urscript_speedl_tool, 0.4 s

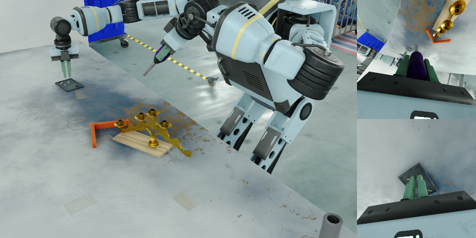R -478 641 1566, 0 100 0, 94 0 34, 8. L -37 372 1079, -47 70 54, -53 27 -81, 36. Base. Camera 1442, 0 48 88, 100 -1 0

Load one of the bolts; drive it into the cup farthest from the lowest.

speedl(in_tool([0.000, -0.001, 0.025, 0.00, 0.00, 0.04]), a=5) # right
rq_move(234) # right
speedl(in_tool([0.000, 0.000, 0.000, 0.00, 0.00, 0.00]), a=5) # left
rq_move(254) # left
set_base([0.000, 0.000, 0.000])
